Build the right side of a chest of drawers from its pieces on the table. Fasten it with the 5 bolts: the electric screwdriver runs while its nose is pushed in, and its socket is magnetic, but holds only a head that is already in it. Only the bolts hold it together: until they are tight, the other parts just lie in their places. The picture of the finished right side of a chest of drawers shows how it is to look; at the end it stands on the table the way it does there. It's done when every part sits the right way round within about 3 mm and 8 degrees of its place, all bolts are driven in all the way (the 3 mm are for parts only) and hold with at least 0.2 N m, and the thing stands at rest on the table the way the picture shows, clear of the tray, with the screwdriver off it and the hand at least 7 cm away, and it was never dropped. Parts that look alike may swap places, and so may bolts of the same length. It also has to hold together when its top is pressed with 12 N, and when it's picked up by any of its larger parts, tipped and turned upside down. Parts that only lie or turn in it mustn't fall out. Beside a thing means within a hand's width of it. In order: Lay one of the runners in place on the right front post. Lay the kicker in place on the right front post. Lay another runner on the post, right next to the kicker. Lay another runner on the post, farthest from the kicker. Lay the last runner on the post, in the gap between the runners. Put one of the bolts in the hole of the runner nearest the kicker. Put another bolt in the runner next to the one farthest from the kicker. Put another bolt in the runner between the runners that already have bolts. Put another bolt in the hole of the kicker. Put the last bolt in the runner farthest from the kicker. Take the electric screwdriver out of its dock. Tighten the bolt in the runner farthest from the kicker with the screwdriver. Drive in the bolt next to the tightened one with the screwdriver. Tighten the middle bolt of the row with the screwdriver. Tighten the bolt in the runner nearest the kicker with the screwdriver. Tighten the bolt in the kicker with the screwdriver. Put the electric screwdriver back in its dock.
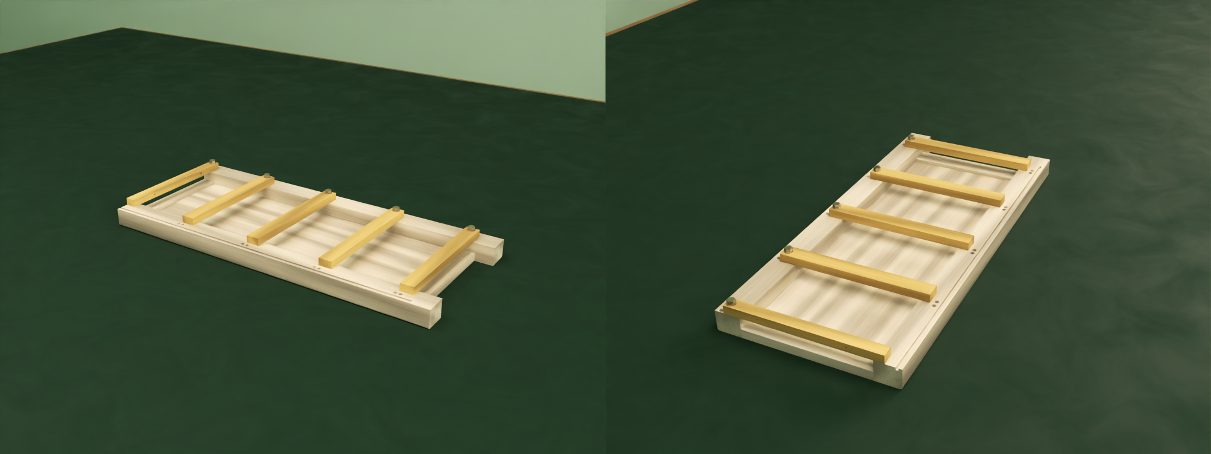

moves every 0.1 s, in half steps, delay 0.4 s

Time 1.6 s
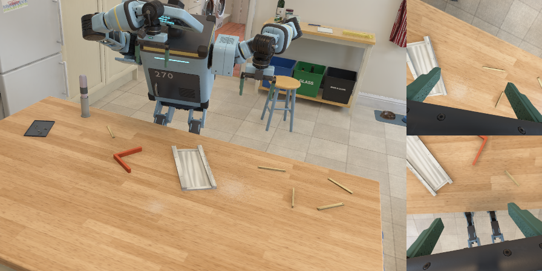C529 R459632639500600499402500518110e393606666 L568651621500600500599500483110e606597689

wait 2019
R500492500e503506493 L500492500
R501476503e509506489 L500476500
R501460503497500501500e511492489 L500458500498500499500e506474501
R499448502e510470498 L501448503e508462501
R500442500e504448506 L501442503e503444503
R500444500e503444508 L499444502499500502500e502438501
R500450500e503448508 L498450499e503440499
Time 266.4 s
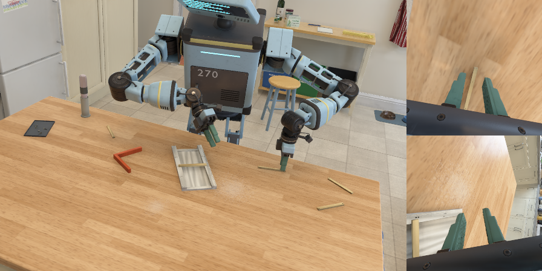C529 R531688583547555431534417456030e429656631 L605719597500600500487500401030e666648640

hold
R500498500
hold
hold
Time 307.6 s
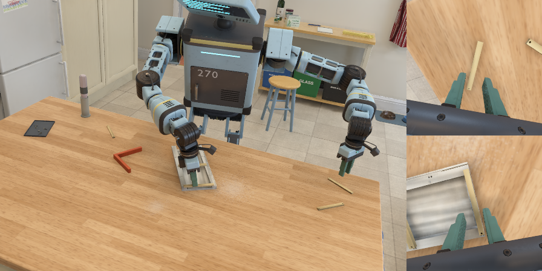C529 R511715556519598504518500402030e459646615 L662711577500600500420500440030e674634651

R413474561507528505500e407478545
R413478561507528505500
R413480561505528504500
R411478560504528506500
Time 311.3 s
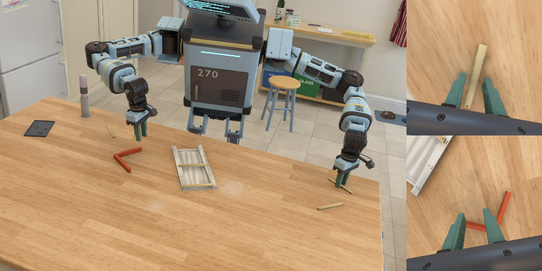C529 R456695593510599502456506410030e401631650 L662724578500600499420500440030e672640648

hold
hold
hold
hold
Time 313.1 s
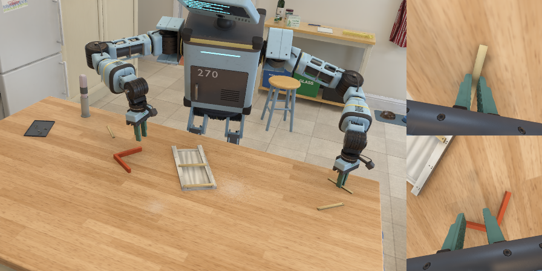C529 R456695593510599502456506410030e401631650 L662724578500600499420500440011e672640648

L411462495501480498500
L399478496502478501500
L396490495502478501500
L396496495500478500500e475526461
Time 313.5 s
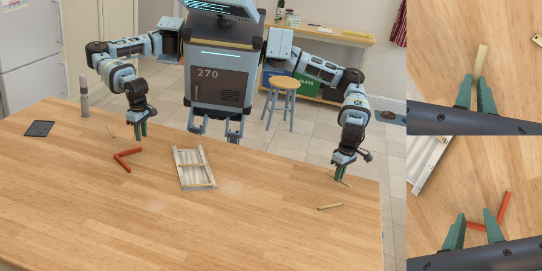C529 R456695593510599502456506410030e401631650 L656715577500600499423500436011e673637649

L395500497500478500500
L395500497499476502500
L394500498500476500500
L397496497500478500500
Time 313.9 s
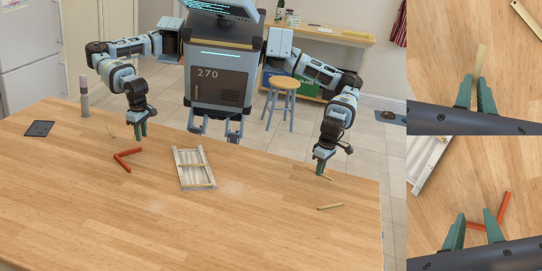C529 R456695593510599502456506410030e401631650 L634711576501600500435500424011e670641644

L395498497500478500500
L394500498500478500500
L392498498500478500500
L393496496499476502500
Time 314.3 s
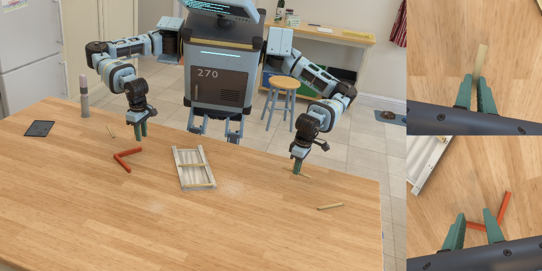C529 R456695593510599502456506410030e401631650 L610711576501600500450500414011e663648634

L393498496499476502500e427524452
L395498497500478500500
L395498497500478500500
L395498497500476500500
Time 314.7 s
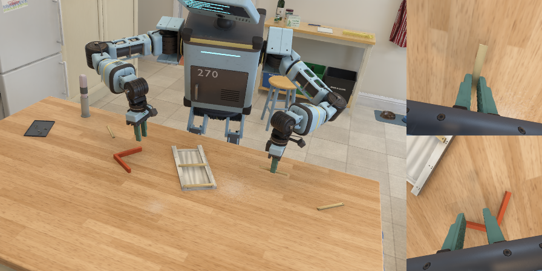C529 R456695593510599502456506410030e401631650 L587710575501600500465500406011e649657623

L396498499500476500500
L394496498499478502500
L395496497499478502500
L395498497500478500500
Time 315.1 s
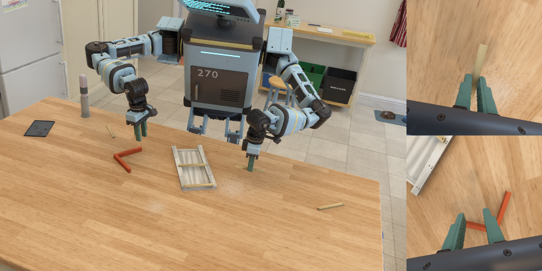C529 R456695593510599502456506410030e401631650 L563710574501600500482500402011e632662613

L395500497500478500500
L396504495498478499500
L408514496499480502500
L427522497499484502500
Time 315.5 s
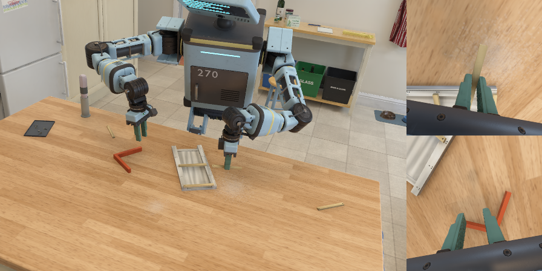C529 R456695593510599502456506410030e401631650 L540709573500600500500500400011e611665607

L451528499497490501500
L470528500498494499500
L486524498500496500500
L494518499
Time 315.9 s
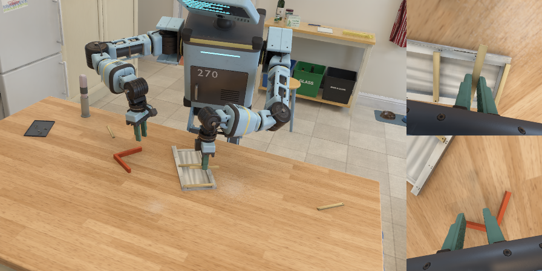C529 R455695593510599502456506410030e401631650 L517712572501600501517500402011e586665606

L500514500
L500510500
hold
hold
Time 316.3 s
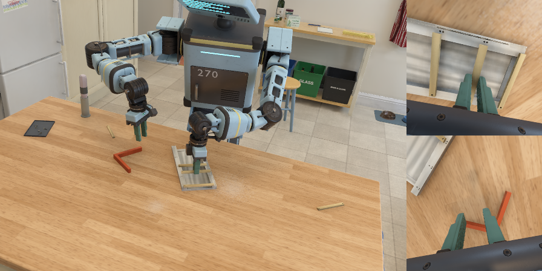C529 R456695593510599502456506410030e401631650 L512717572501600500521500402011e581666607

hold
hold
hold
hold
hold
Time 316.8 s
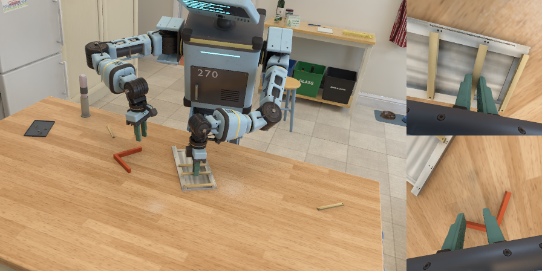C529 R456695593510599502456506410030e401631650 L512718572501600500521500402011e581666608

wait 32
L500502500
L499504502
L499506502
L500508500
L500508500
L500506500
L500504500
hold
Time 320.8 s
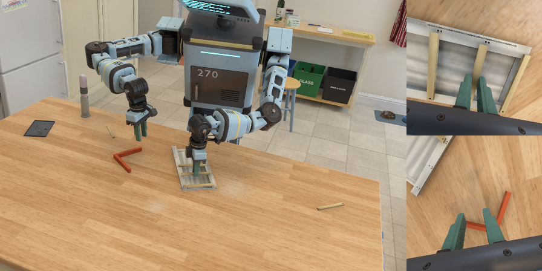C529 R456695593510599502456506410030e401631650 L512719572501600500521500402011e581667608

hold
hold
hold
hold
hold
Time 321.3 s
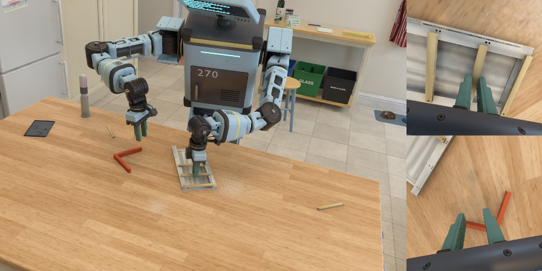C529 R456695593510599502456506410030e401631650 L512720572501600500521500402011e580667608

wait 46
L500502500500500500519
hold
hold
hold
hold
hold
hold
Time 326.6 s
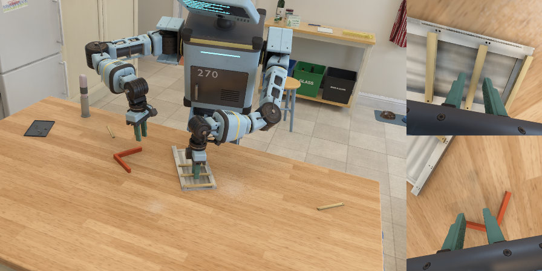C529 R456695593510599502456506410030e401631650 L512721572501600500521500402030e580667608

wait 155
R492502509500504500500 L502488501
R481506524499508502500 L504468502501500503500
R467510542501514503500 L511450500502498512500e533490488
R455516559503522503500 L522438500504498521500
R446518571502526505500 L530442500505498528500
R441520577500528504500 L537454500506498533500
R438520578500530504500 L539464501507496535500
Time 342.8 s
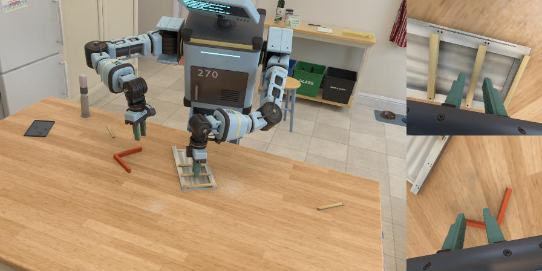C529 R454695595509600502453506412030e399631653 L513717572500600500520500402030e582666608

R441522577502528505500 L539470501507496535500
R439522576502528505500 L539470499507498535500
R437522576500530504500 L539470499507498535500
R440526574500528504500 L540470502507498535500
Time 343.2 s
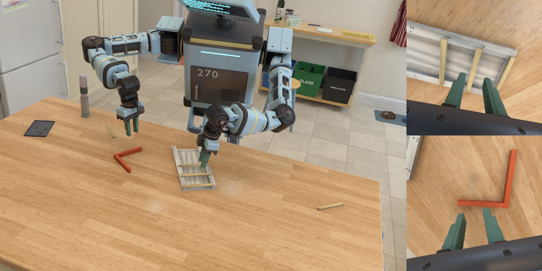C529 R442699610507600501437505422030e392630669 L519705572480598503521507403030e597668607

R442532575500528504500 L540468502507498535500
R450542566500524504500 L540468502508498536500
R458554552501520503500 L540468502508498536500
R471552533499514502500 L541468500507498535500
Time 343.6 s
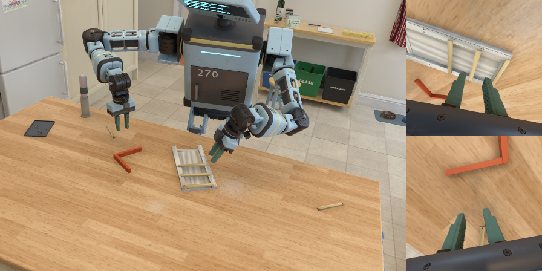C529 R428704627503600500421503438030e388627690 L528698572454589506520517404030e612672612

R485542515499506502500 L539468499507498534500
R495526507 L541466500509498534500
L541466500508498536500
L543464501507500535500
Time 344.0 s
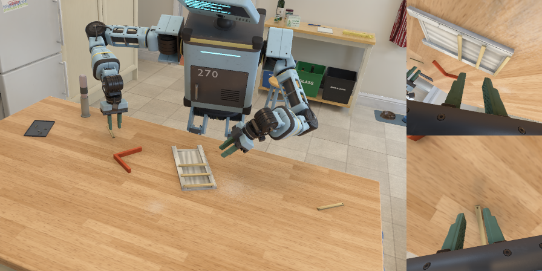C529 R417713641501600500411501454030e388624704 L537691573431572510516528405030e625676620

R500500500 L543464501507500535500
L543466501507498534500
L539472499508498532500
L533476499506500527500
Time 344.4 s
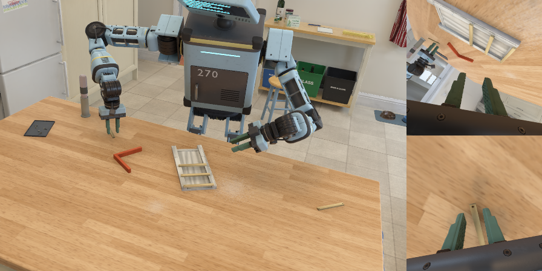C529 R415719644500600500410500456030e388624704 L546683573415551512509536407030e632680628

L522484500503502519500
L511490500502500510500
hold
hold
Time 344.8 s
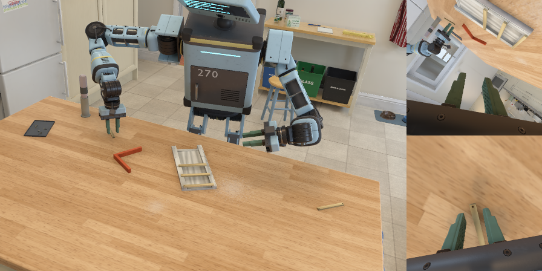C529 R415719644500600500410500456030e388624704 L557675573404524513499543410030e635683636

L500500500
hold
hold
hold
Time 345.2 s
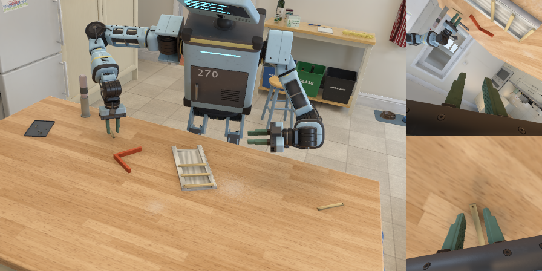C529 R415719644500600500410500456030e388624704 L559673573403518513496544410030e635684637

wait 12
R500504500
R500516500
R499522502
R497518501
R500512500
R500508500
R500506500
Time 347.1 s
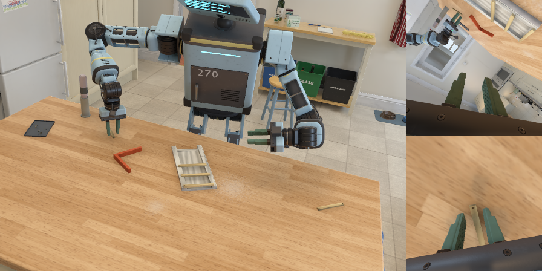C529 R415722644500600500410500456030e388625703 L559673573403518513496544410030e635684636

hold
hold
R501500498500502500470
hold
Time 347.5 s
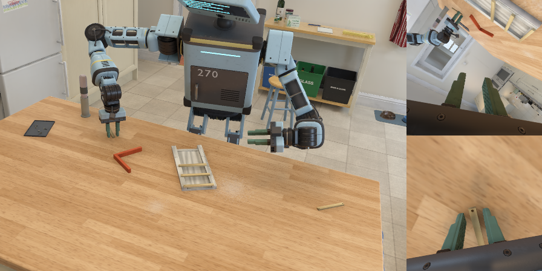C529 R415724644500600500410500456030e388626701 L559673573403518513496544410030e635684636

R498500499500500500500
hold
hold
hold
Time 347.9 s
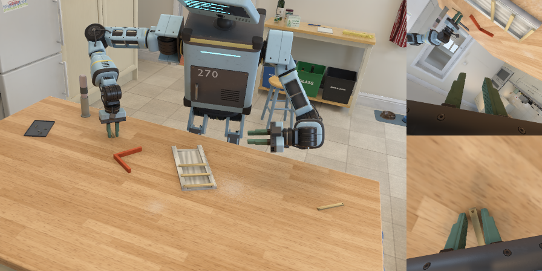C529 R415724644500600500410500457017e388626701 L559673573403518513496544410030e635684636

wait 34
R502498501
R503482497 L496500500503504499500
R507462494497500497500 L487500501507506499500
R523444482493504491500 L480502500510508498500
R542434468489508485500 L478502500512510498500
R561438454485508478500 L475502498514512497500
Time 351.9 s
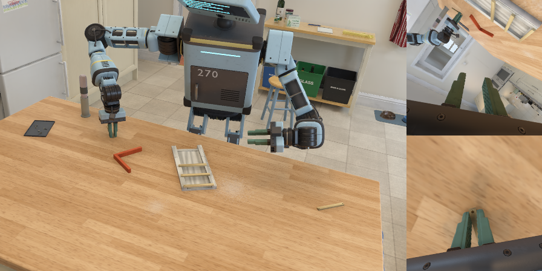C529 R415724644500600500410500457011e388626701 L559673573403518513496544410030e635684636

R571450445483510473500 L472504499516514498500
R576460439481512472500 L468502499516514498500
R578466440480510470500 L467502497517514496500
R576468443480510470500 L466502499519516497500
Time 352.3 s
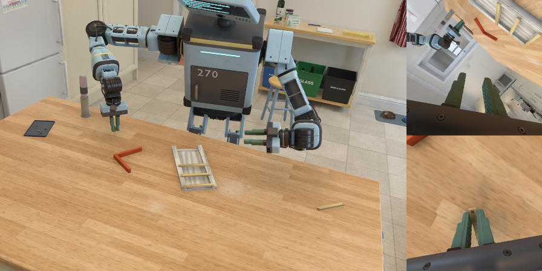C529 R420713640506600495409503459011e388623705 L555673573404518521491550414030e632683632

R574468444482510471500 L468502499519516497500
R576468443483510469500 L468500499519516497500
R577466442483510469500 L468500499518514499500
R574466443483510469500e500508459 L466500499518514499500
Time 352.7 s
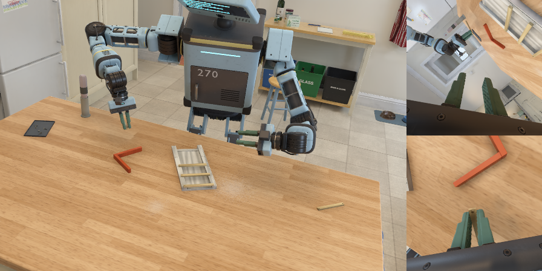C529 R437703627525595480408518465011e388624701 L548674572407516533483561422030e625681625

R574466443483510469500 L467500497518514499500
R573464440483508469500 L468500497518514499500
R572466444485508468500 L472504499516514498500
R570464443485508468500 L477500497513512499500
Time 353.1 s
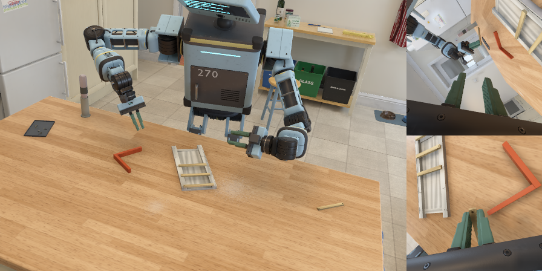C529 R453696615544583466411534469011e388627694 L541674572412512546475571434030e616678619

R572464444486506466500e512520442 L479500498513508501500
R574466444486506466500 L483500499511506500500
R572464444485506468500 L487498499507506499500
R572462444485506468500 L492496499
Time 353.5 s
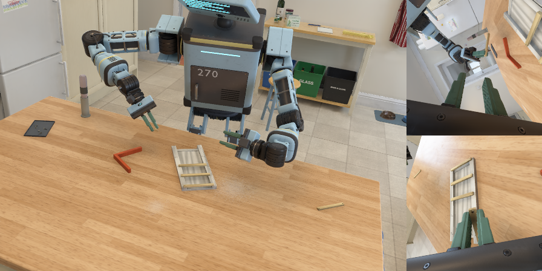C529 R470688602559566454420551470011e389630683 L534674572418505557469579448030e606674613

R572464444486506466500
R571464445486504466500
R568464447488504467500
R563466449487504469500
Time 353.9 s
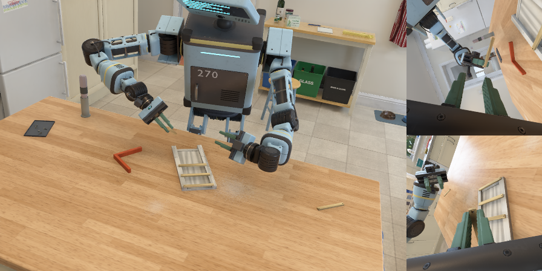C529 R486680590571544445433567467011e392636670 L530674571421501561466583456030e601672610

R556470454488502471500
R544476464492502477500
R528484475496502485500
R514492487497502492500
